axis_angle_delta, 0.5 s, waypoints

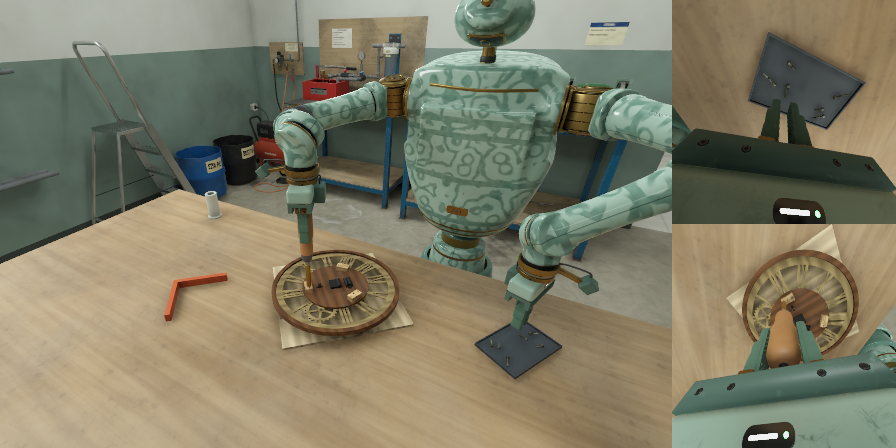R 571 -231 196, 0 0 -100, -89 -45 0, 35. L 441 211 42, 1 0 -100, 94 -33 1, 12. Base. Camera 1099 160 578, -75 -45 -49, -51 86 -1

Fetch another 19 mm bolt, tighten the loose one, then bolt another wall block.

right position: 0.0 0.0 -0.5; rotation: 0.53 0.74 -0.42 0.1; gripper: 2.4
left position: 0.0 0.0 0.0
base: 0.0 0.0 0.0
